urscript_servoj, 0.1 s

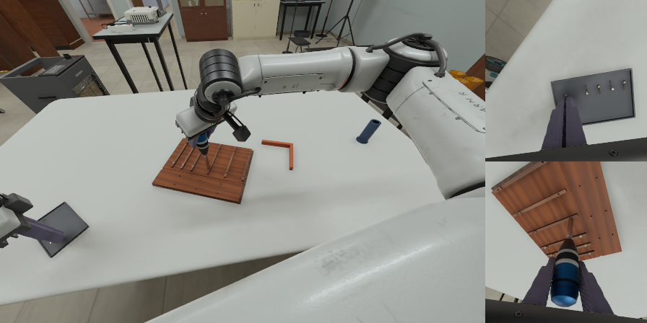R joints 95 29 -91 109 -113 73 -120, 528 -28 165, 49 22 -84, -41 91 0, 37. L joints 44 66 -44 101 74 -95 -27, 431 404 30, 0 0 -100, 80 60 0, 2. Torso joints 290. Base. Head -20 50. Camera 142 -26 494, 60 -22 -77, -34 -94 0
servoj([1.6661, 0.5112, -1.5857, 1.9051, -1.9668, 1.2721, -2.0927]) # right
rq_move(181) # right
servoj([0.7710, 1.1606, -0.7732, 1.7626, 1.2879, -1.6658, -0.4651]) # left
rq_move(252) # left
set_torso([0.290])
set_base([0.000, 0.000, 0.0000])
set_head([-0.3480, 0.8743])

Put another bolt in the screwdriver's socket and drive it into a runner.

servoj([1.6565, 0.5136, -1.5924, 1.9071, -1.9775, 1.2656, -2.0899]) # right
rq_move(200) # right
servoj([0.8105, 1.1569, -0.7468, 1.7646, 1.3294, -1.7200, -0.4320]) # left
rq_move(255) # left
